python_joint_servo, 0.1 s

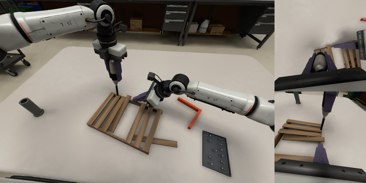R joints 67 29 -85 93 -104 42 -11, 510 59 41, 22 65 -72, 95 -31 1, 0. L joints 98 29 -94 79 -84 90 26, 546 159 160, 4 0 -100, -40 -92 -1, 36. Torso joints 303. Base. Head 6 48. Camera 146 9 511, 67 7 -74, 11 -99 0
right.servo_j([1.167, 0.499, -1.476, 1.632, -1.811, 0.735, -0.188])
right.gripper.move(0.000)
left.servo_j([1.717, 0.508, -1.640, 1.374, -1.470, 1.571, 0.451])
left.gripper.move(0.036)
torso.move(0.303)
base.move(0.000, 0.000, 0.000)
head.move(0.111, 0.838)

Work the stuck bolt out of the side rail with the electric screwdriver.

right.servo_j([1.157, 0.485, -1.491, 1.607, -1.813, 0.744, -0.194])
left.servo_j([1.715, 0.510, -1.639, 1.372, -1.466, 1.570, 0.447])
left.gripper.move(0.000)
torso.move(0.302)
